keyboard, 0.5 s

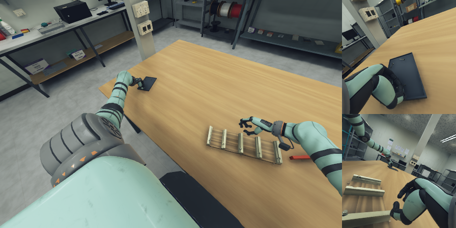R 287 533 273, -52 85 7, -47 -36 80, 4, tips 15 28 91, 15 52 92, 5 36 63. L -257 581 677, 34 94 -2, 8 -5 -100, 0, tips 15 -33 90, 16 -44 91, 5 -36 55. Base. Head 43 48. Camera 581, -8 81 59, 100 10 0

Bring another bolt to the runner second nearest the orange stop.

L> a7 r17 thumb 1 -2 0 index 1 1 -1 middle 0 -1 -1
